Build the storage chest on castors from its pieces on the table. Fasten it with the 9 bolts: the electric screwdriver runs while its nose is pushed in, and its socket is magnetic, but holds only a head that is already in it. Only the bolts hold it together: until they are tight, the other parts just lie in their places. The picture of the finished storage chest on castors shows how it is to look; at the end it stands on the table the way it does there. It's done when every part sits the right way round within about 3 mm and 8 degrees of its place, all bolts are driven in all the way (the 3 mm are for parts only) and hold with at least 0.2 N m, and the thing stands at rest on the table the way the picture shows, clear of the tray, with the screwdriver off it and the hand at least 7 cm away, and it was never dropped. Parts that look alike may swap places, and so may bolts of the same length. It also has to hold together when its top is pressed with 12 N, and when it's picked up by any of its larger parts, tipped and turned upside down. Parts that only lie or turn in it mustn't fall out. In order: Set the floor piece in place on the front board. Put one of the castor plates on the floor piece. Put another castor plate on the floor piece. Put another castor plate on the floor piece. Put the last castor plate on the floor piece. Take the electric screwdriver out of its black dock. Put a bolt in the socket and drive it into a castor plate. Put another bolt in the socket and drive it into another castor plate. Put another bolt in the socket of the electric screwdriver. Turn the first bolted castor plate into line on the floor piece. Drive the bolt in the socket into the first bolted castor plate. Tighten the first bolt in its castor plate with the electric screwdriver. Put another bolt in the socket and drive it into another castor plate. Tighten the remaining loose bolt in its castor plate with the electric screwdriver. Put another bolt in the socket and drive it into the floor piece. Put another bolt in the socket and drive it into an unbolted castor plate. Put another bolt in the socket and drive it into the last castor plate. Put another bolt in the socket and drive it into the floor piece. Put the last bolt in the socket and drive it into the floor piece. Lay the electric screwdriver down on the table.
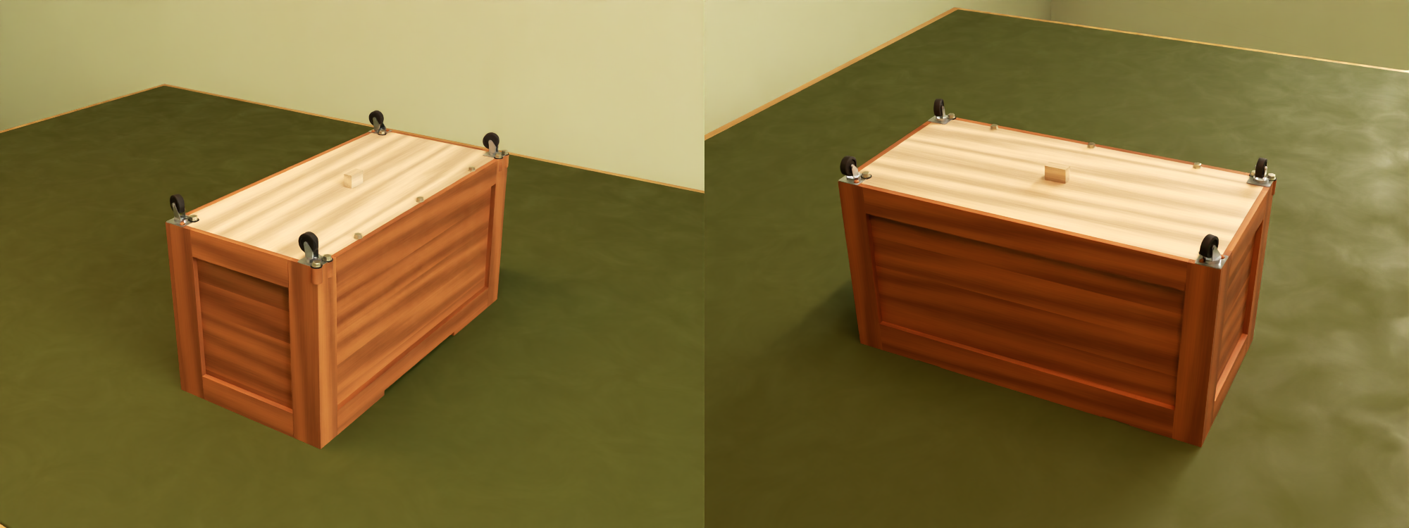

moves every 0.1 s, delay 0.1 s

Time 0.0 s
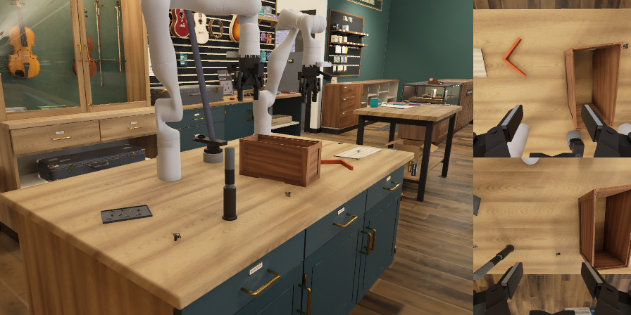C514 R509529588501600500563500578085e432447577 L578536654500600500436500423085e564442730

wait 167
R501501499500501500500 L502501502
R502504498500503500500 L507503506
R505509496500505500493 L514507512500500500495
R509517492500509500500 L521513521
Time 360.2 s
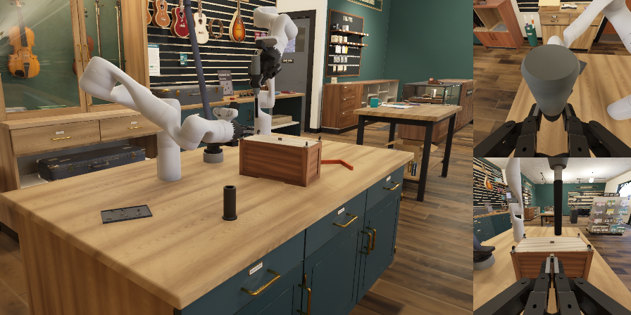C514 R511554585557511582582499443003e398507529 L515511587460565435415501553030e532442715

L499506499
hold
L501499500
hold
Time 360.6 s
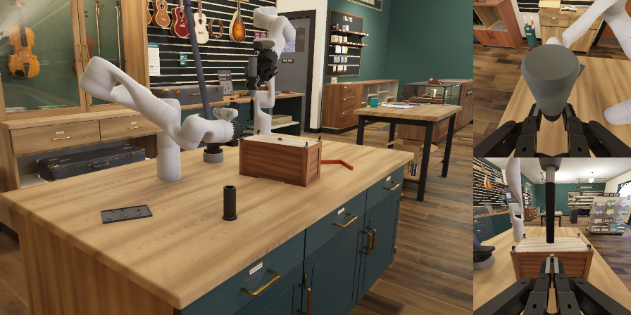C514 R511554585557511582582499443003e398507529 L514513587459564435415500553030e532442715

hold
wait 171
L500501500
L500506499
L500511499
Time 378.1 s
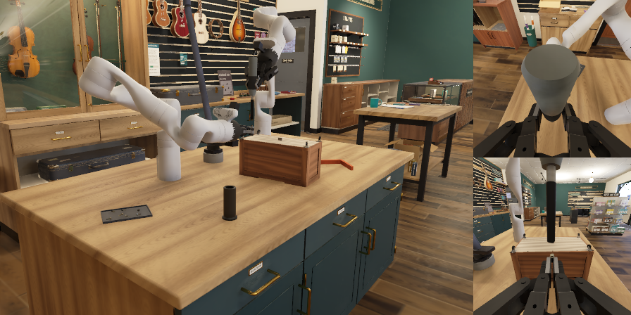C514 R511554585557511582582499443003e398507529 L514513587459564435415500553030e532443715

L501513499
L501510499
L500507499
hold
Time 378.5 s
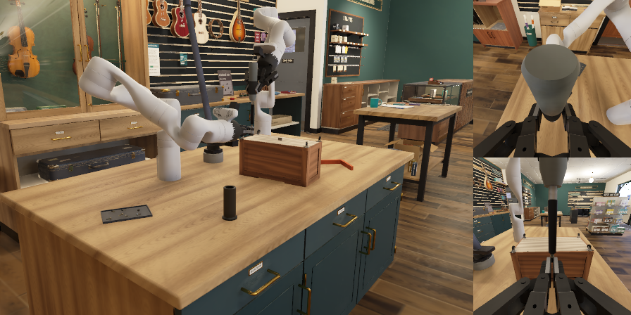C514 R511554585557511582582499443003e398507529 L514518586459564435415500553030e533443713

L500501500
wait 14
R500499500
hold
hold
hold
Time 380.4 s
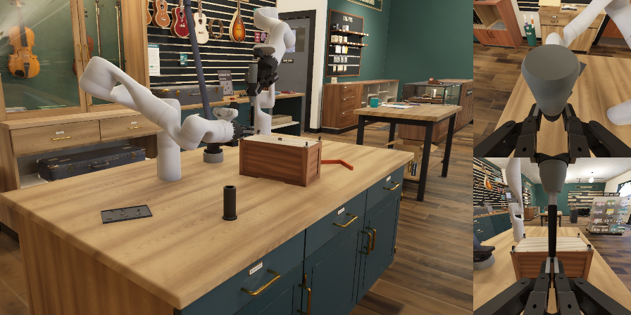C514 R511554585557511582582499443003e398507529 L514519586459564435415500553030e533443713

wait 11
L500501500
L501502500
hold
hold
hold
L500501500
hold
hold
hold
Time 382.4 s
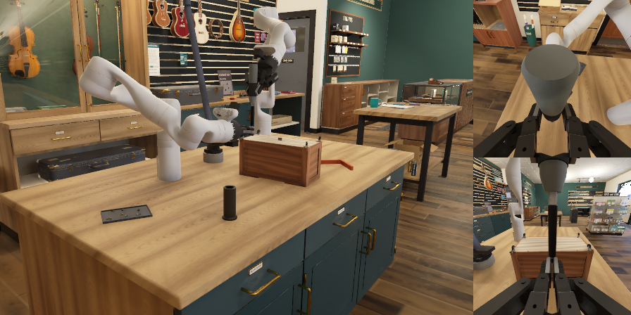C514 R511554585557511582582499443003e398507529 L514519586459564435415500553030e533443713

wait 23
L500502500
L500503500
L500504500
L500506500
L500506500
L500507500
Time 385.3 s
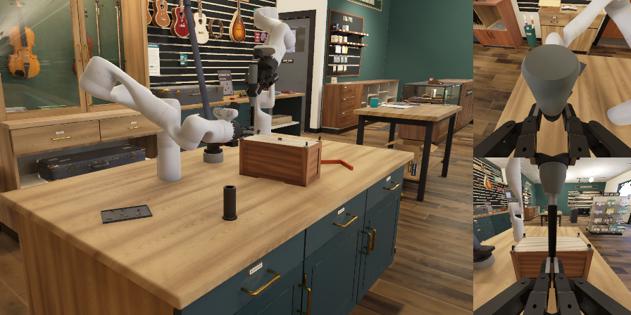C514 R511554585557512582582499443003e398507529 L514520586459564435415500553030e533443713

R500498501
R500498501501500499495
L499504499
hold
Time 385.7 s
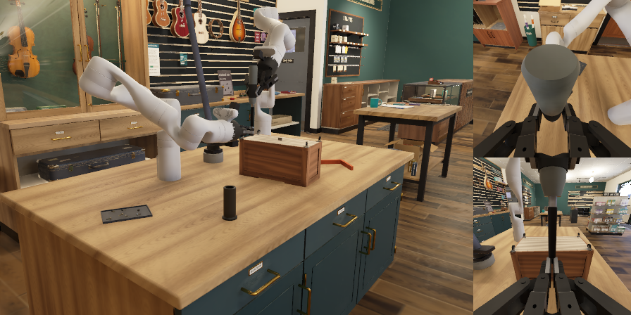C514 R511554585557511582582499443003e398508529 L514520586459564435415500553030e533443713

R500498501500500500500 L499502500
L500501500
L500499500
L500499500
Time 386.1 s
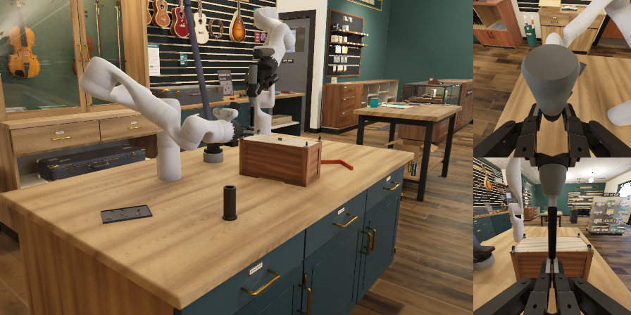C514 R511554585557511582582499443002e398507529 L514519586459564435415500553030e533443713

hold
hold
hold
hold
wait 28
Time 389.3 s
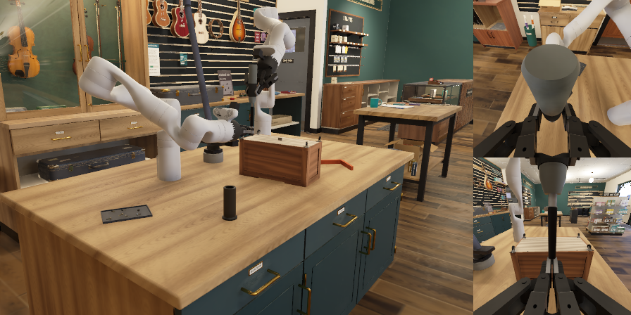C514 R511554585557511582582499443002e398507529 L514519586459564435415500553030e533443713

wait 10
R500500500500500500514 L501500500
R500500500500500500503 L501498501
hold
hold
R498500496 L500496501
R494500491 L499493503
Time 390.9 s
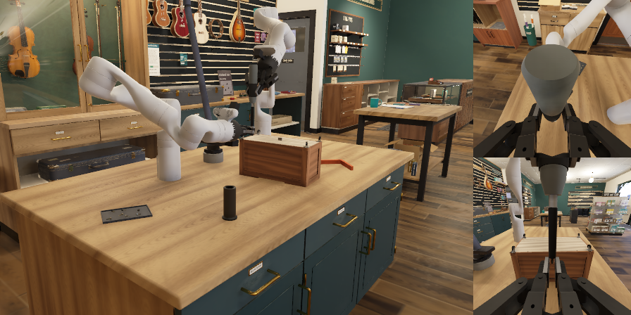C514 R511554585557511582582499443008e398507529 L514519586459564435415500553030e533443713

R488502483500500503500 L498493514500501499500
R482506476501501507500 L496498531500503500500
R479508475501501512500 L495506545500504500500
R480509478501502517500 L493512551500504500500
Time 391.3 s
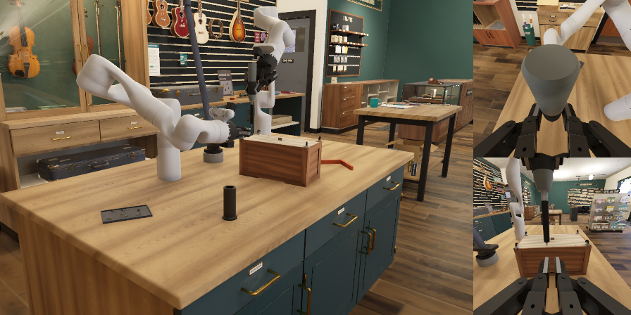C514 R505555577557514581581505442008e395503532 L513519595458564436417500555030e534440722

R482508481501503519500 L492514553500504500500
R482509483501504520500 L493515555501505500500
R482509484501504520500 L494514554501505500500
R482510485501504519500 L491514553501505500500
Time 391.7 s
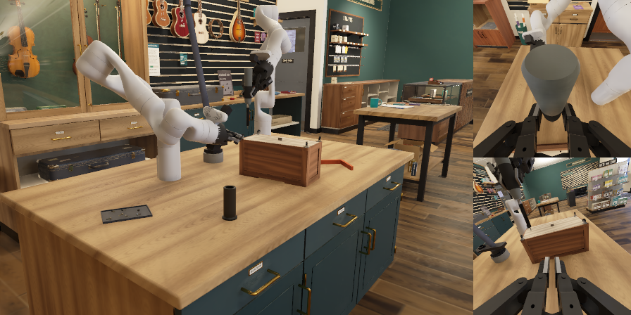C514 R497559570555528579574528439008e396491537 L511524617454564439420500560030e536437739

R482511485501505519500 L491516546500504500500
R482511486501506519500 L493519535500503500500
R482511485500507519500 L495519521
R482511484500507519500 L498515509
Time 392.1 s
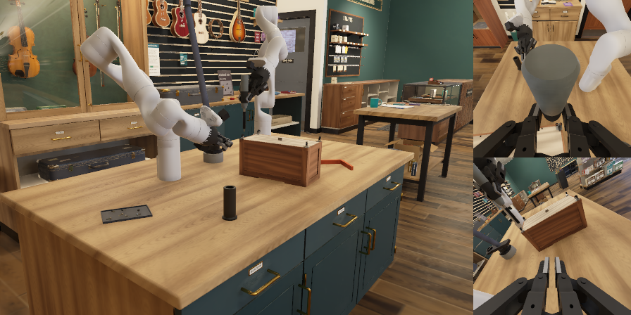C514 R490563563552541575558547434008e399482542 L507532635451564441423500564030e536436747

R483511485500507518500 L500509501
R483512487500508518500 L500505500
R483511488500509518500
R483509487500510518500
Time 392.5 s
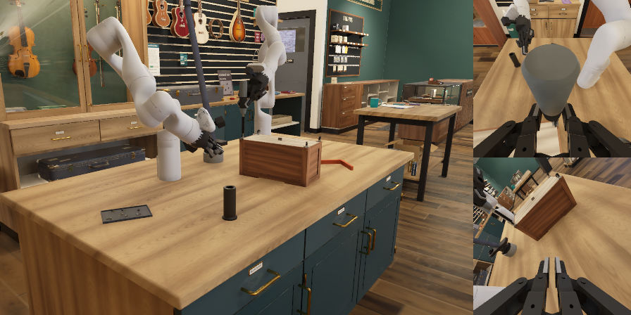C514 R482568557548554569535560428008e403475547 L507535636451564441423500564030e536436746

R482509486499510517500 L500499500
R480510486499510517500
R480511487499511517500
R481511487498511516500
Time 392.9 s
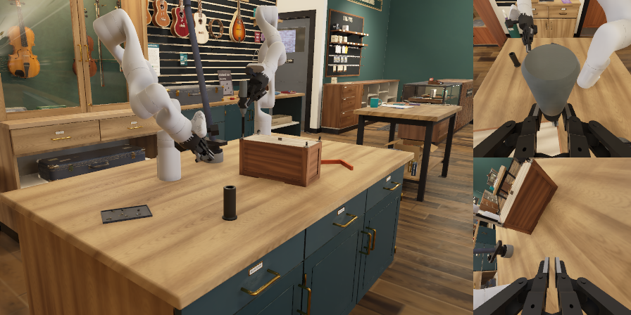C514 R474572551542566562508566425008e407468551 L507535636451565441423500564030e536436746

R480510489498511516505
R479510490498512516500
R479510491498513515500
R480510492498513514497
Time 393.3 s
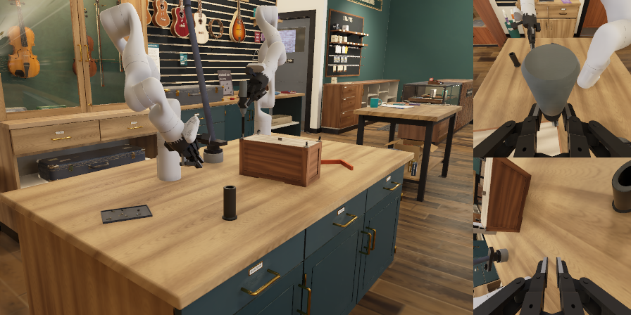C514 R466577547536576554480563425013e410463556 L507535636451565441423500564030e536436746

R479510491497514514500
R479510491497514514500
R479510491496514514500
R479509492496514514500
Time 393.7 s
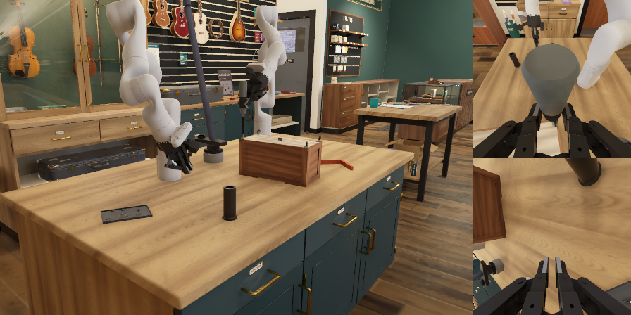C514 R457581543530584544453554430010e413458561 L507535636451565441423500564030e536436746

R478509493496515513500
R476509493496515512500
R476509494495515512500
R476509495495516512500
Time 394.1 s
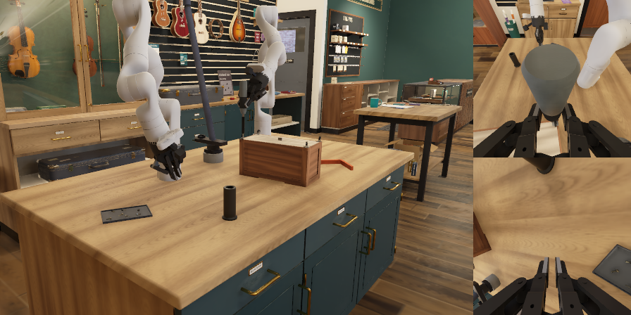C514 R448585540523591534430540440010e417454566 L507535636451565441423500564030e536436746

R477509496495516511500
R477509495494516510500
R478508494494516510500
R477508494494516510500
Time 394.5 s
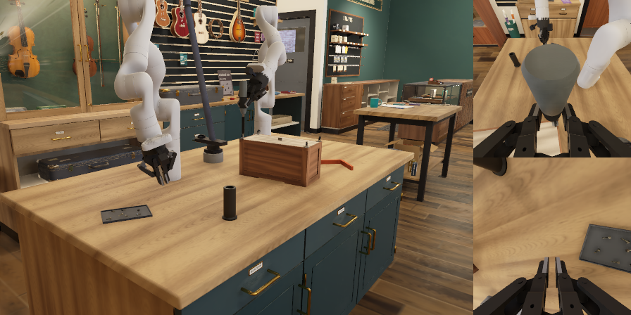C514 R438589538515596522413524457010e420451570 L507535636451565441423500564030e536436746

R477508495493516509500
R477509496493517508500
R477510496493517508500
R476512496493517508500
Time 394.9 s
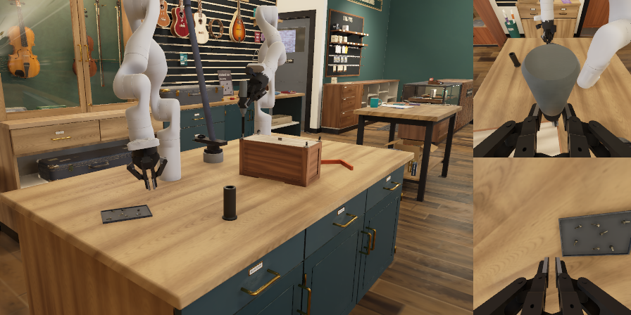C514 R428593535508599511403510478010e422450573 L507535636451565441423500564030e536436746

R479514496493514507500
R486519498494510505500
R492520500496506503500
R497517501
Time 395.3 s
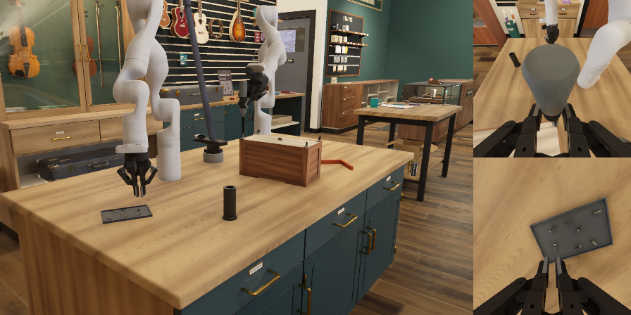C514 R421600534501600502400501496010e424451570 L507535636451565441423500564030e536436746

R500510500
R501505500500500500500
hold
hold
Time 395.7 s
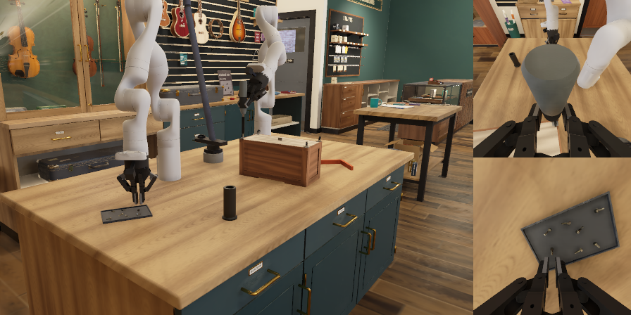C514 R421604534500600501400500497010e424453568 L507535636451564441423500564030e536436746

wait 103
R500501500 L500500500
R500504500500499500500 L498503500
R500508500 L498507500
R500511500500498500500 L498508501
R500511501 L500505501
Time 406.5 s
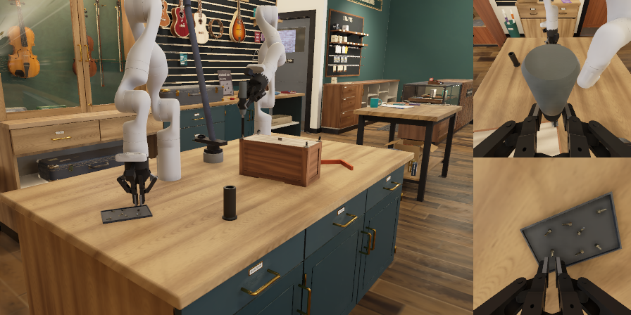C514 R421606534500600501400500496010e423454565 L506537636451564441423500564030e536436744

R500509501 L501503501
R500505500 L502501500
R500503500
L501500500
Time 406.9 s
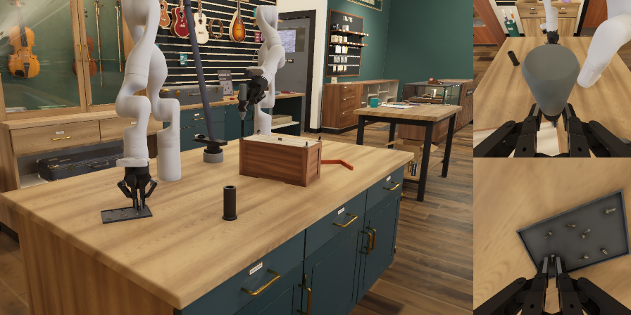C514 R421609534500600501400500495010e423456563 L506539636451564441423500564030e536436743

hold
R500501499500500500497
hold
hold
